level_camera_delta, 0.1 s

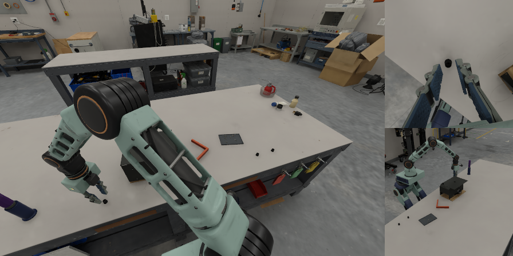R -403 631 288, 0 100 0, 21 0 98, 29. Base. Camera 691, 0 65 76, 100 0 0

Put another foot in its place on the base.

R500512499500500500503 B500500500
